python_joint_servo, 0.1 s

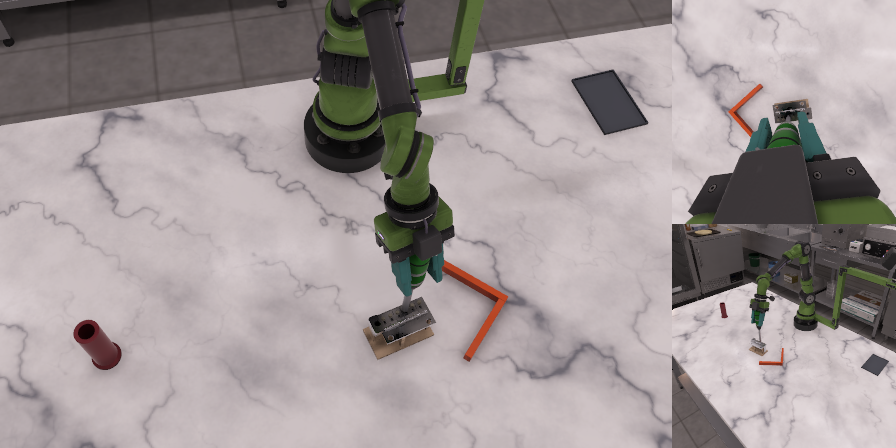R joints 22 5 23 111 -10 52 -31, 417 13 208, 33 9 -94, 25 -97 0, 39. Camera 816 -187 1096, -49 10 -86, 20 98 0
arm.servo_j([0.391, 0.090, 0.400, 1.935, -0.176, 0.916, -0.536])
arm.gripper.move(0.039)

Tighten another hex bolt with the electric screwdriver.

arm.servo_j([0.395, 0.090, 0.399, 1.943, -0.166, 0.904, -0.543])
arm.gripper.move(0.001)
